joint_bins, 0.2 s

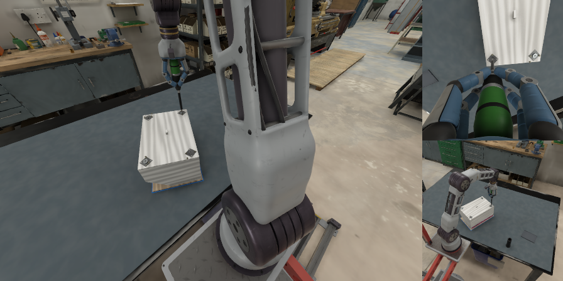R joints 15 20 91 0 68 -76, 831 -138 313, 2 1 -100, 49 87 1, 4, tips 19 -10 145, 18 10 145, -18 12 145, -18 -12 145. Torso joints 357. Base. Camera 292 138 569, 53 -45 -72, -65 -76 0

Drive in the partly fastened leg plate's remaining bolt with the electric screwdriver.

127 126 129 127 130 129 0 128 128 128 128 128 128 128 128 127 128 128 127 128 128 128 128
